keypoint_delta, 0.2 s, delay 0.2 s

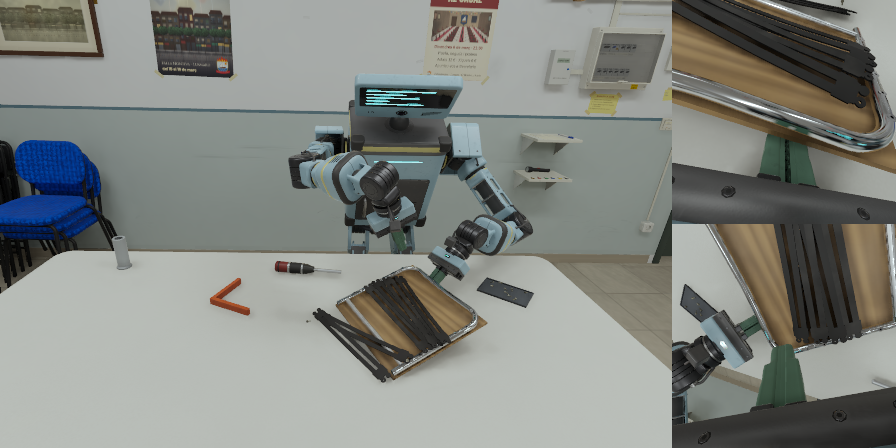R 180 434 914, 36 90 25, -88 41 -22, 0. L 281 600 974, -64 67 -37, -51 -2 86, 2. Base. Camera 654, 1 38 92, 100 -2 0

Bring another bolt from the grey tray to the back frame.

R489503509537485502467517491 L500499500502500496497500504 B500500500
